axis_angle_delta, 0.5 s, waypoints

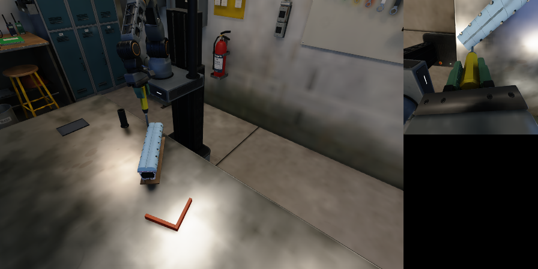R 372 265 1041, -5 20 -98, 97 26 1, 30. Base. Camera 835 1017 1476, -60 -51 -62, -66 75 2

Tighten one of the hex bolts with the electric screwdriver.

position: 0.0 0.0 -0.7; rotation: 0.07 -0.14 0.99 0.5; gripper: 1.5
base: 0.0 0.0 0.0
